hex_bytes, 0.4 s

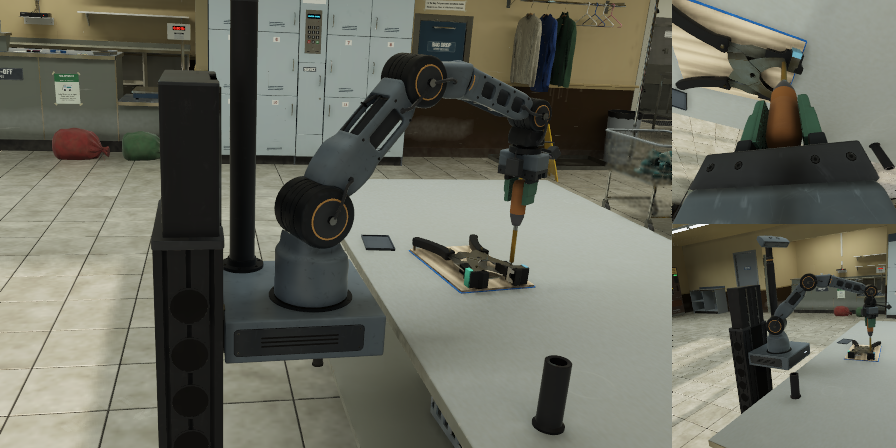R 434 359 1460, 1 100 1, 70 -1 -71, 34. Base. Camera 567, 1 29 96, 100 -5 0

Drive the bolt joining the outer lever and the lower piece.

806803825800800800FFF800800800
